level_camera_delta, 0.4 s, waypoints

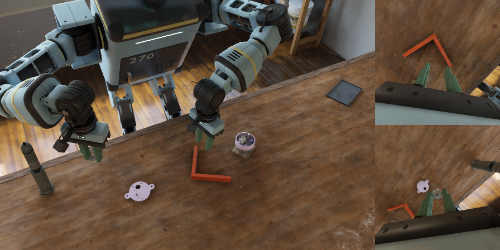R -254 746 605, 0 100 1, -98 0 21, 24. L 62 856 755, -3 100 0, -66 -1 75, 36. Base. Camera 1727, 1 72 70, 100 -1 0

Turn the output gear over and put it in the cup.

R500499501500500500476 L500500501500500500500 B499565500
